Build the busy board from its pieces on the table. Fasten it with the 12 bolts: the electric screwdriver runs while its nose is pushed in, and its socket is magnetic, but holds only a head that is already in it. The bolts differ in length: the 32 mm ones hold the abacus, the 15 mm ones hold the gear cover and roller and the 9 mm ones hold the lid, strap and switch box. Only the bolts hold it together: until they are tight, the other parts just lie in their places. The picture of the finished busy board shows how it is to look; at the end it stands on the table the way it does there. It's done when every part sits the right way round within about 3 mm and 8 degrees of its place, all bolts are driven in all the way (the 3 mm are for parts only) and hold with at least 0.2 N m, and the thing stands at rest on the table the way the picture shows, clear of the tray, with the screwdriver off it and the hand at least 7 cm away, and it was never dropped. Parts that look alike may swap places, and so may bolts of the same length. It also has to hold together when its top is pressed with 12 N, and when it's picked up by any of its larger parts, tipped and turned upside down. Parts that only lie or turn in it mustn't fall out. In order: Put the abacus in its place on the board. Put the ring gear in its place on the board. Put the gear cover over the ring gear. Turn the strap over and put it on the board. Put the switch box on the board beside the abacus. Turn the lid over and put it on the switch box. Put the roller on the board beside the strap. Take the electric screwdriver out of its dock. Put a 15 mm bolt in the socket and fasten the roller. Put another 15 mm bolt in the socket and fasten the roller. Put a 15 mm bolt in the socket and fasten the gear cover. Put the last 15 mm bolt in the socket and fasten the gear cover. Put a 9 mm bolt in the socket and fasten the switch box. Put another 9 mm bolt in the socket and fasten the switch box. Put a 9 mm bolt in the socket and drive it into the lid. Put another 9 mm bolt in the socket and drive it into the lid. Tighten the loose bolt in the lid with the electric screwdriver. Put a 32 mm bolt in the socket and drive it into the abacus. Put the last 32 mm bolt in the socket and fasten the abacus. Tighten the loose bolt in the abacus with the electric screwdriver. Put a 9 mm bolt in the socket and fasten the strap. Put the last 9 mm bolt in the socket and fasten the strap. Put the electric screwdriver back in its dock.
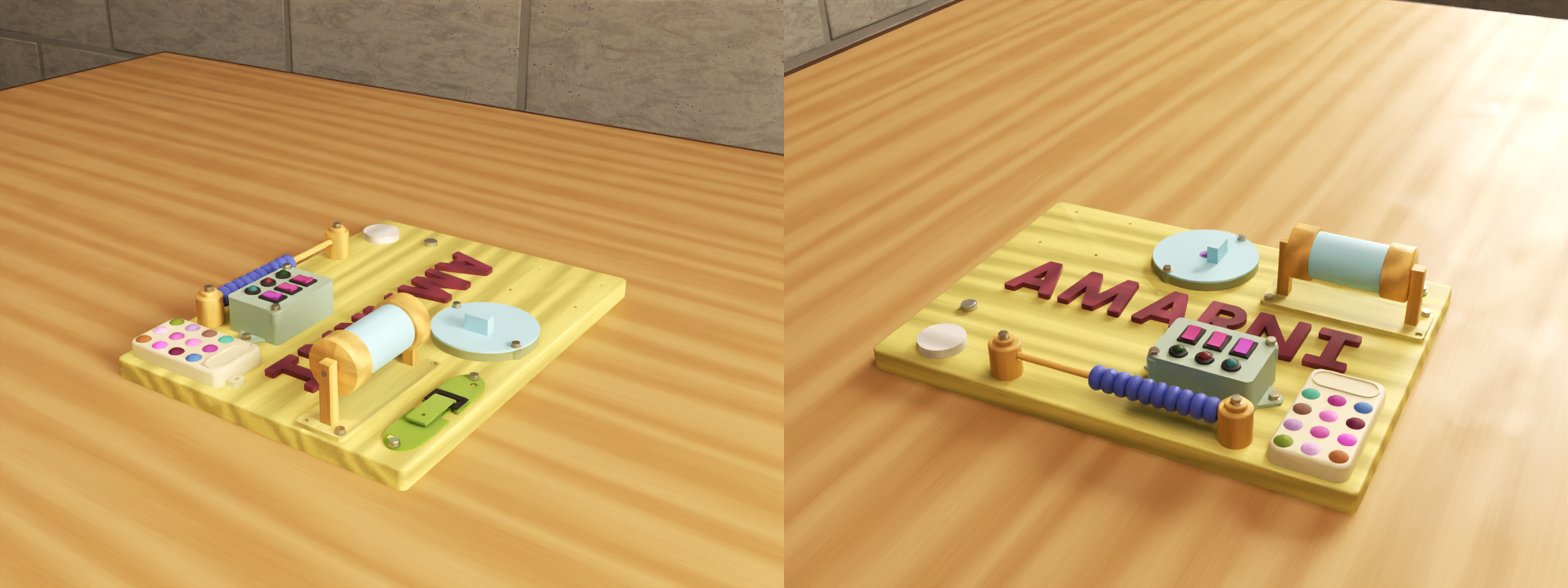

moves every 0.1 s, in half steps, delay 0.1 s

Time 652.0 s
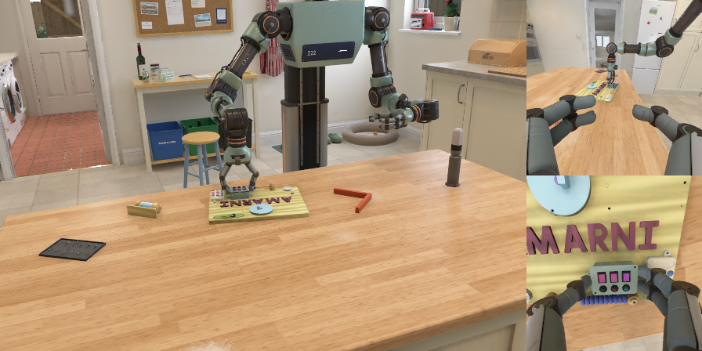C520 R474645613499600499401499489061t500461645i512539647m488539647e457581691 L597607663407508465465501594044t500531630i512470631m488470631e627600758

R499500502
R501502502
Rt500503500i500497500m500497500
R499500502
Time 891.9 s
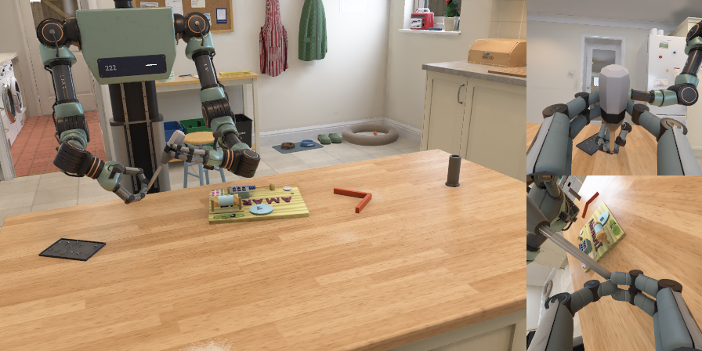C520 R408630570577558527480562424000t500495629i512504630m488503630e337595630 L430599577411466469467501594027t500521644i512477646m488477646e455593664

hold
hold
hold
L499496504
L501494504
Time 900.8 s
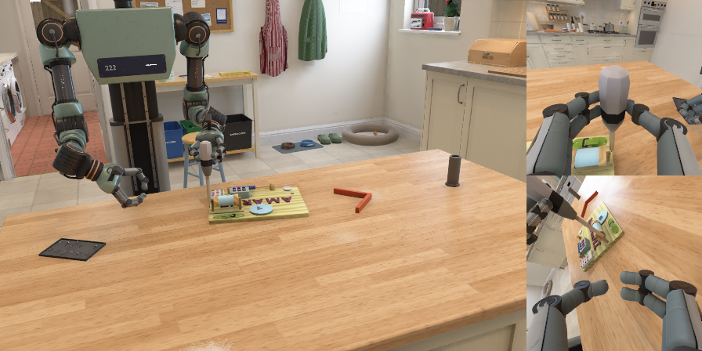C520 R407631569577557527480562424014t500484629i512515630m488515630e336595630 L453610582501528404400502500027t500521644i512477646m488477646e428598714

hold
hold
hold
hold
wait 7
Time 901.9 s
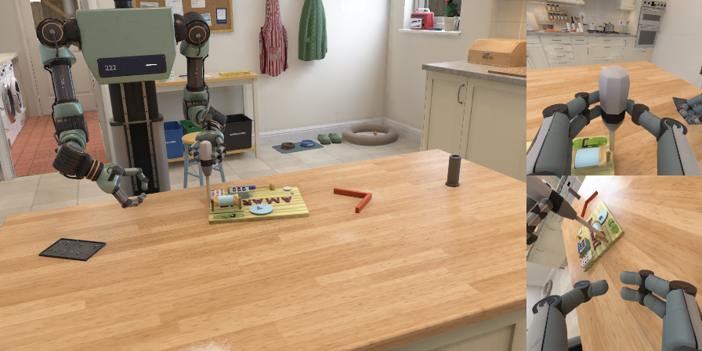C520 R407631569577558527480562424014t500484629i512515630m488515630e336595630 L453610582501528404400502500027t500521644i512477646m488477646e428598714

hold
hold
hold
hold
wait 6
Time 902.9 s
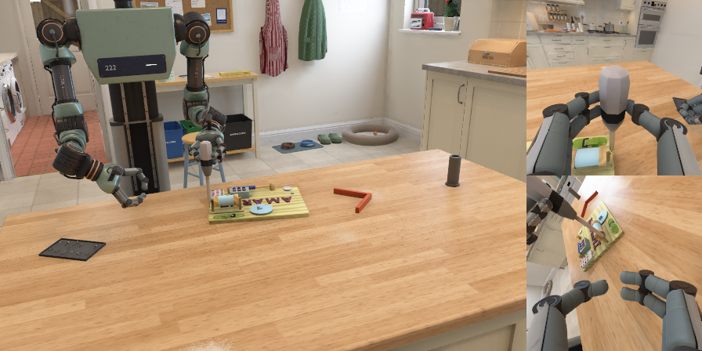C520 R407631569577558527480562424014t500484629i512515630m488515630e336595630 L453610582501528404400502500027t500521644i512477646m488477646e428598714

hold
hold
hold
hold
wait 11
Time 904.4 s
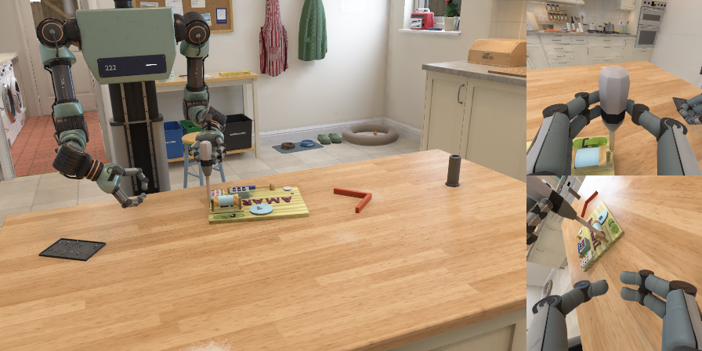C520 R407631569577558527480562424014t500484629i512515630m488515630e336595630 L453610582501528404400502500027t500521644i512477646m488477646e428598714

hold
hold
hold
hold
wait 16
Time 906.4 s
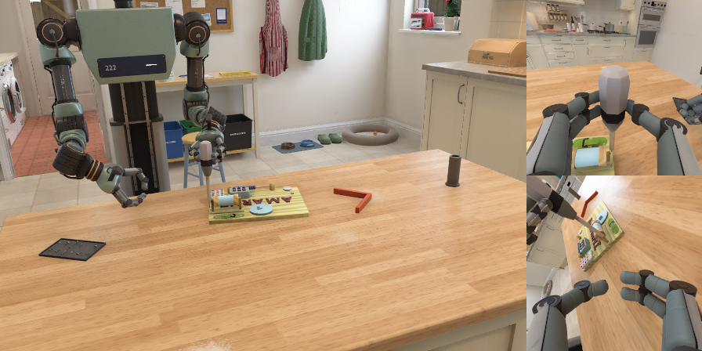C520 R407631569577558527480562424014t500484629i512515630m488515630e336595630 L453610582501528404400502500027t500521644i512477646m488477646e428598714

hold
hold
hold
hold
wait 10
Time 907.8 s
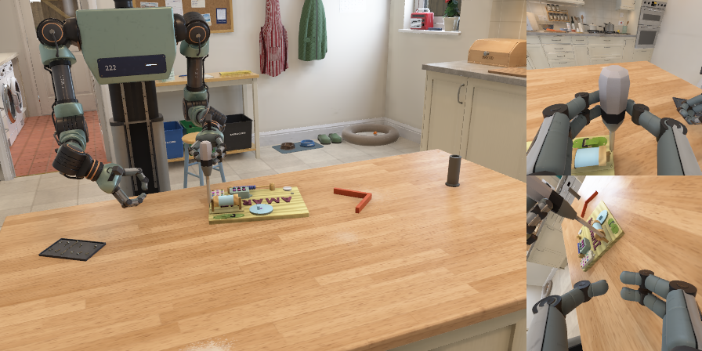C520 R407631569577558527480562424014t500484629i512515630m488515630e336595630 L453610582501528404400502500027t500521644i512477646m488477646e428598714

hold
hold
hold
hold
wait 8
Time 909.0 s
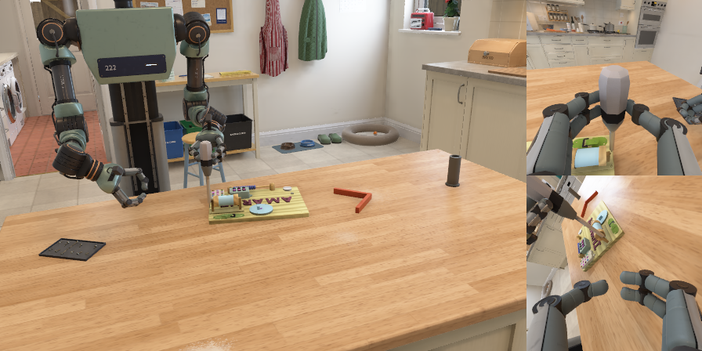C520 R407631569577558527480562424014t500484629i512515630m488515630e336595630 L453610582501528404400502500027t500521644i512477646m488477646e428598714

hold
hold
hold
hold
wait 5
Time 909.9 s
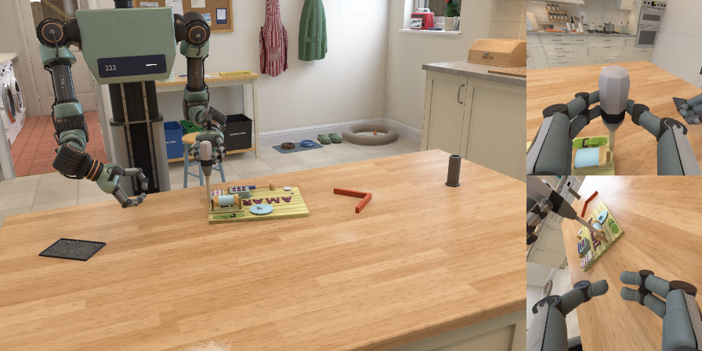C520 R407631569577558527480562424014t500484629i512515630m488515630e336595630 L453610582501528404400502500027t500521644i512477646m488477646e428598714

hold
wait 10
L499498502
L502508501
L504516499
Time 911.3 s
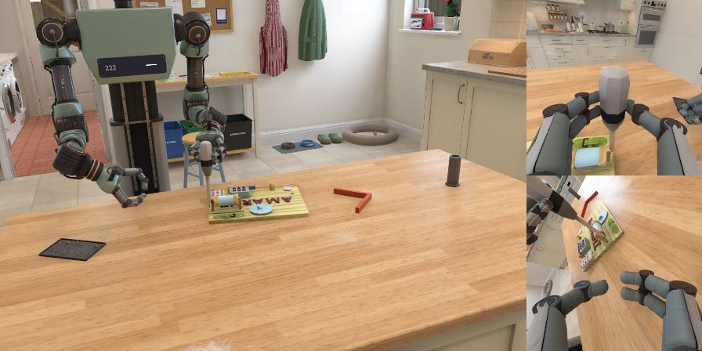C520 R407631569577558527480562424014t500484629i512515630m488515630e336595630 L454610582501528404400502500027t500521644i512477646m488477646e428598714

L504510501
L501502502
hold
hold
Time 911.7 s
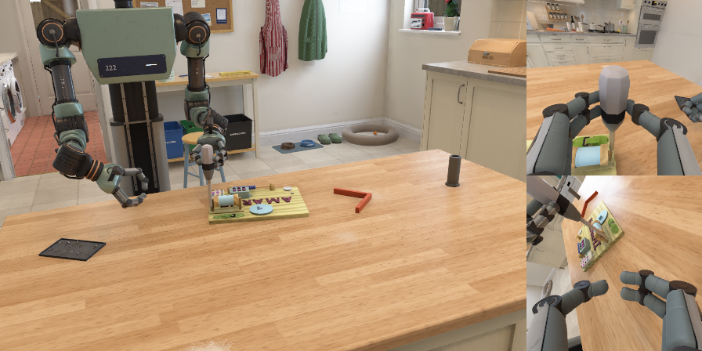C520 R407631569577558527480562424014t500484629i512515630m488515630e336595630 L454613581501528404400502500027t500521644i512477646m488477646e429598714

hold
hold
hold
hold
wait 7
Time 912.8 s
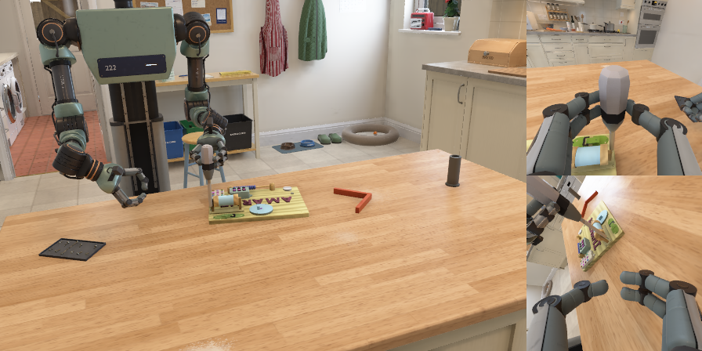C520 R407631569577558527480562424014t500484629i512515630m488515630e336595630 L454613581501528404400502500027t500521644i512477646m488477646e429598714

hold
hold
hold
hold
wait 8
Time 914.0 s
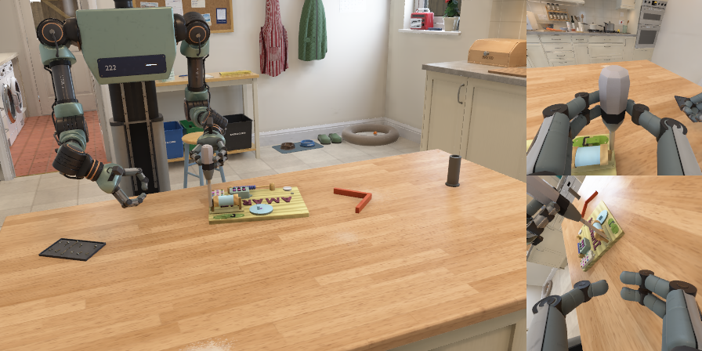C520 R407631569577558527480562424014t500484629i512515630m488515630e336595630 L454613581501528404400502500027t500521644i512477646m488477646e429598714

hold
hold
hold
hold
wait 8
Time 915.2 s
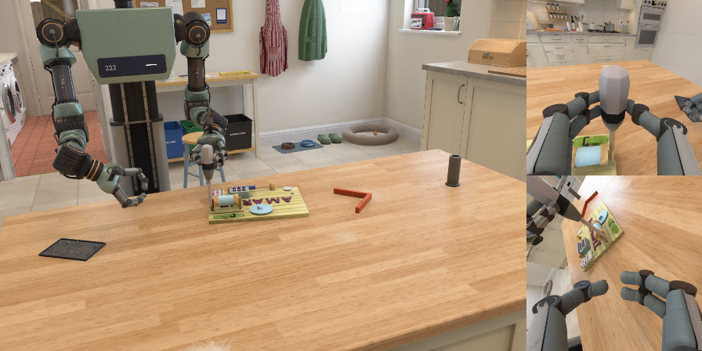C520 R407631569577558527480562424014t500484629i512515630m488515630e336595630 L454613581501528404400502500027t500521644i512477646m488477646e429598714

hold
hold
hold
hold
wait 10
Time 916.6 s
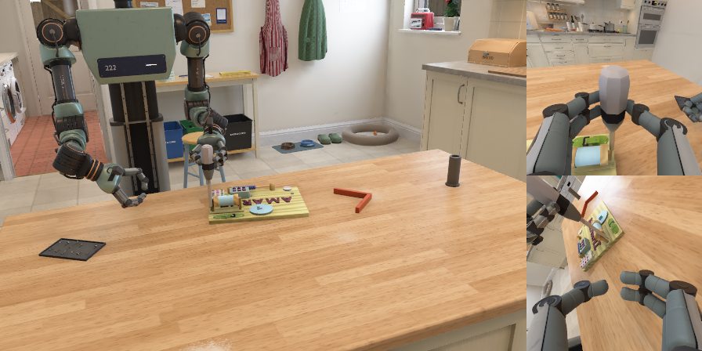C520 R407631569577558527480562424014t500484629i512515630m488515630e336595630 L454613581501528404400502500027t500521644i512477646m488477646e429598714

hold
hold
hold
hold
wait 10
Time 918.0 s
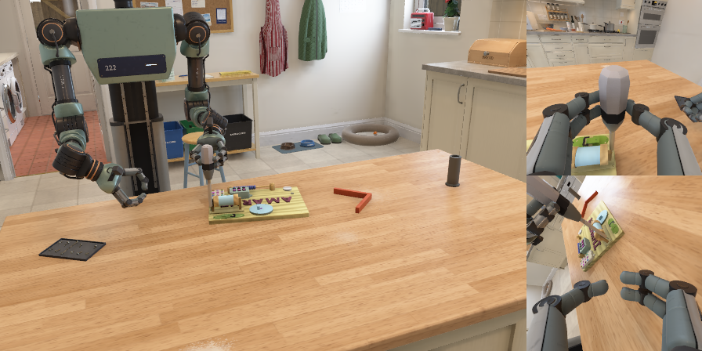C520 R407631569577558527480562424014t500484629i512515630m488515630e336595630 L454613581501528404400502500027t500521644i512477646m488477646e429598714

hold
hold
hold
hold
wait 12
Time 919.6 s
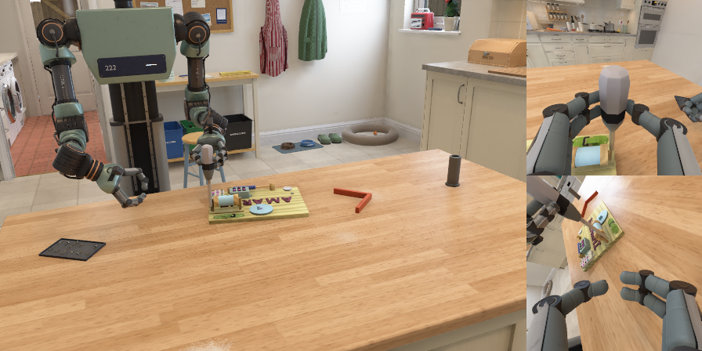C520 R407631569577558527480562424014t500484629i512515630m488515630e336595630 L454613581501528404400502500027t500521644i512477646m488477646e429598714

hold
hold
hold
hold
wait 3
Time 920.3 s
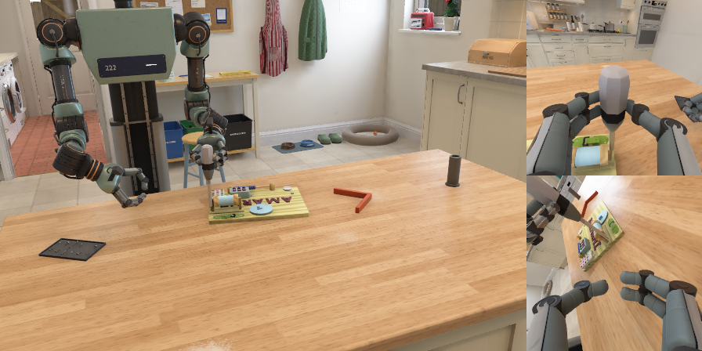C520 R407631569577558527480562424014t500484629i512515630m488515630e336595630 L454613581501528404400502500027t500521644i512477646m488477646e429598714

hold
hold
hold
hold
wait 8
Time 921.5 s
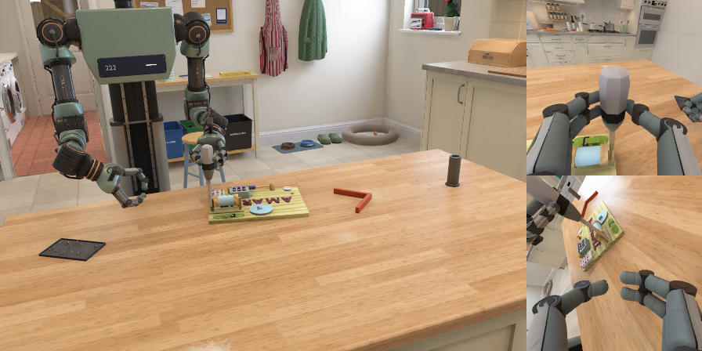C520 R407631569577558527480562424014t500484629i512515630m488515630e336595630 L454613581501528404400502500027t500521644i512477646m488477646e429598714

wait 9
L499498502
hold
L499500502
L498500501
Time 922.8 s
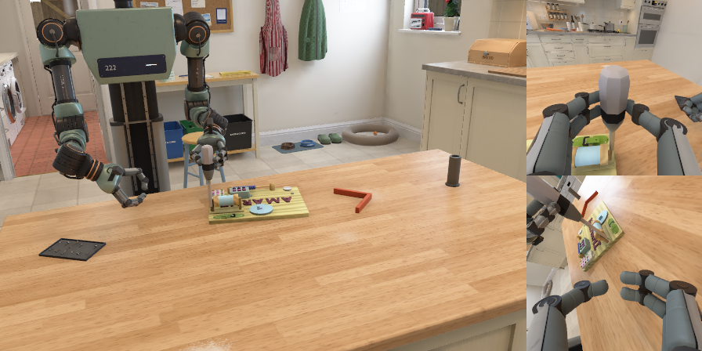C520 R407631569577558527480562424014t500484629i512515630m488515630e336595630 L454613581501528404400502500027t500521644i512477646m488477646e429598714

L498500501
L499500502
L499502502
L499502504
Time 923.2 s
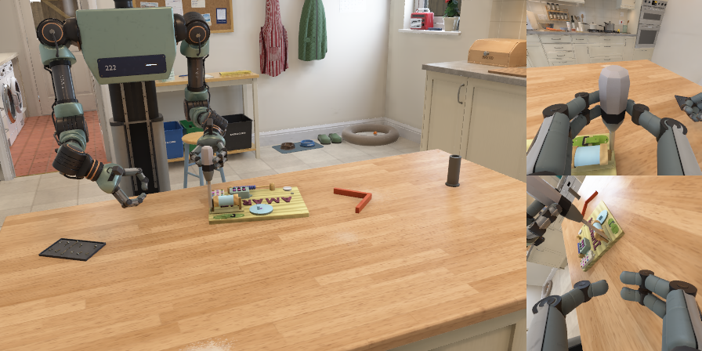C520 R407631569577558527480562424014t500484629i512515630m488515630e336595630 L454614581501528404400502500027t500521644i512477646m488477646e429598713

L499502504
hold
L499500502
hold
